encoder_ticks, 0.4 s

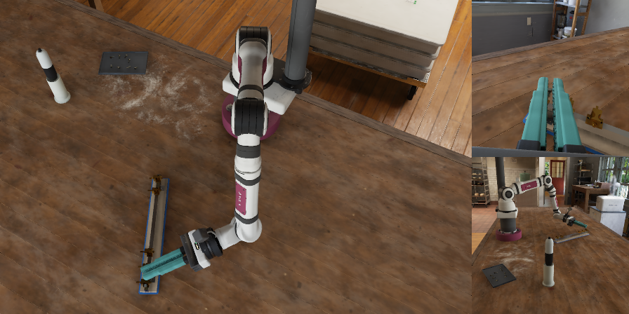R joints -26 69 94 -134 85 -41, 544 24 823, 75 -63 -21, -64 -77 0, 6. Camera 763 382 1848, -48 -27 -84, -49 87 -1
1752,2830,3118,521,3015,1581,6

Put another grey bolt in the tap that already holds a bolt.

1751,2846,3104,518,3014,1584,7
